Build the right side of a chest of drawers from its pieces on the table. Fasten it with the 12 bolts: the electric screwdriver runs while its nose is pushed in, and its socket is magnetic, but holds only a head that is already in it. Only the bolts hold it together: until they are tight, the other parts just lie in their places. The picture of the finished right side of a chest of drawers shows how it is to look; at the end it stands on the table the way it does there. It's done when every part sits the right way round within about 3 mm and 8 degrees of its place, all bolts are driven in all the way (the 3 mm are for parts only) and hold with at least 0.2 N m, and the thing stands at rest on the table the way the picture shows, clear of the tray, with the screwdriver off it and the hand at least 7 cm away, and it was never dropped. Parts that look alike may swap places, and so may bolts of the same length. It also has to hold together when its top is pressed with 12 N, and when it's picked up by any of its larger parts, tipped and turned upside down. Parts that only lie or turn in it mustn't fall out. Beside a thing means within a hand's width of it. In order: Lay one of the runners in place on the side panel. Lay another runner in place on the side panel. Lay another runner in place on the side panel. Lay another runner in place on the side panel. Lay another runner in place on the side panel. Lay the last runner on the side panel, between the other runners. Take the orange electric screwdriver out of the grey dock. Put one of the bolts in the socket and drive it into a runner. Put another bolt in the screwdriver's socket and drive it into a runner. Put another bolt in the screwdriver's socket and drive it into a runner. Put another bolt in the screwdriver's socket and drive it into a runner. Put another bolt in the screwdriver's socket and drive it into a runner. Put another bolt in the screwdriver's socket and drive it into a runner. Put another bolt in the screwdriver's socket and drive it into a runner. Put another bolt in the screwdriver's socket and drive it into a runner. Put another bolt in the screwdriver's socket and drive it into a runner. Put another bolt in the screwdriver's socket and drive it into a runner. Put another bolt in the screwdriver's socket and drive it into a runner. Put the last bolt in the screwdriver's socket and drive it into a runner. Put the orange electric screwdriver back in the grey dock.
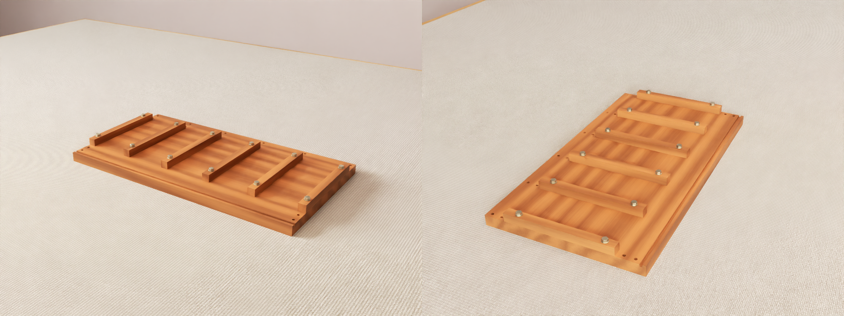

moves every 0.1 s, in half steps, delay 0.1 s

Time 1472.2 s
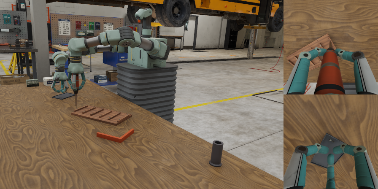C515 R361617657500600500411500545013t500485632i513507632m488507632e388546721 L406590585497600499411498545025t500521645i517490645m482490645e476515591

L502498502t499475486
Lt499475486
Lt499475486
L504496502t499475486
Lt499475486
Lt499475486
Lt499475486
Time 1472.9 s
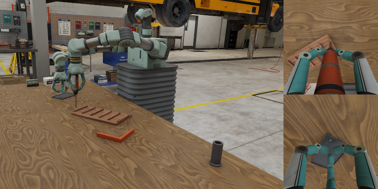C515 R361617657500600500411500545013t500485632i513507632m488507632e388546721 L405591585497600499411498545025t500521645i517490645m482490645e476515591

Lt499475486
L504496502t499475486
L504502502t499475486
L504504502t499475486
L504504502t499475486
Lt499475486i464518471
Lt499475486
Lt499475486
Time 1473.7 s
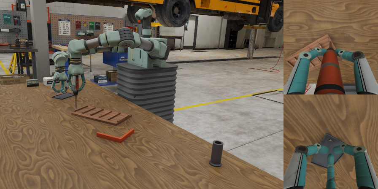C515 R361617657500600500411500545013t500485632i513507632m488507632e388546721 L406593585497600499411498545025t500521645i517490645m482490645e476516591

Lt499475486
Lt499475486
Lt499475486
Lt499475486
Lt499475486
Lt499475486
Lt499475486
Lt499475486
Lt499475486
Lt499475486
Lt499475486
Lt499475486
Lt499475486
Lt499475486
Lt499475486
Lt499475486
Lt499475486
Lt499475486
Lt499475486
Lt499475486
Lt499475486
Lt499475486
Lt499475486
Lt499475486
Lt499475486
Lt499475486
Lt499475486
Lt499475486
Lt499475486
Lt499475486
Lt499475486
Lt499475486
Lt499475486
Lt499475486
Lt499475486
Lt499475486
Lt499475486
Lt499475486
L502500502t499475486
L502504502t499475486
L502506502t499475486
L504506502t499475486
Lt499475486
Lt499475486
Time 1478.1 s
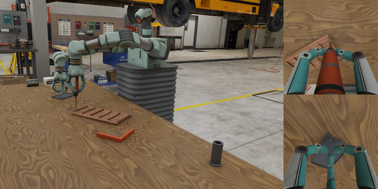C515 R361617657500600500411500545013t500485632i513507632m488507632e388546721 L405594585497600499411498545025t500521645i517490645m482490645e476517591

Lt499475486
Lt499475486
Lt499475486
Lt499475486
Lt499475486
Lt499475486
L504500502t499475486
L504504502t499475486
L504508502t499475486
L504512502t499475486
L502512502t499475486
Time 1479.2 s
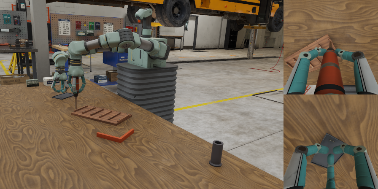C515 R361617657500600500411500545013t500485632i513507632m488507632e388546721 L406595585497600499411498545025t500520645i517490645m482490645e476517590

L502512500t499475486
Lt499475486
Lt499475486
Lt499475486
Lt499475486
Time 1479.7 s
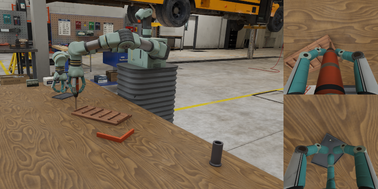C515 R361617657500600500411500545013t500485632i513507632m488507632e388546721 L406595585497600499411498545025t500520645i517490645m482490645e476518590

L504508502t499475486
Lt499475486
L504508502t499475486
Lt499475486
Lt499475486
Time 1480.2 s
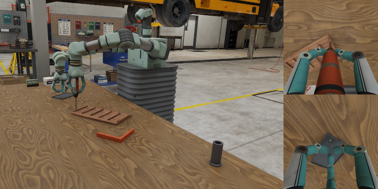C515 R361617657500600500411500545013t500485632i513507632m488507632e389546721 L406595585497600499411498545025t500520645i517490645m482490645e476518590

L504508502t499475486
Lt499475486
L504510502t499475486
Lt499475486
Lt499475486
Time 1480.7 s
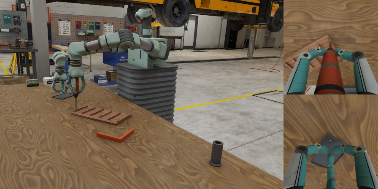C515 R361617657500600500411500545013t500485632i513507632m488507632e388546721 L406596585497600499411498545025t500520645i517490645m482490645e476518590

Lt499475486
Lt499475486
Lt499475485
L504508500t499475485
Lt499475486
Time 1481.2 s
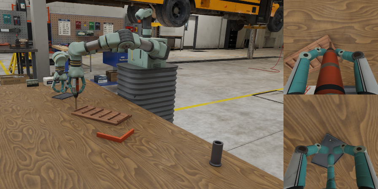C515 R361617657500600500411500545013t500485632i513507632m488507632e388546721 L406596585497600499411498545025t500520645i517490645m482490645e476518590

Lt499475486
L504508502t499475486
Lt499475485
L504508502t499475485
L504510502t499475485
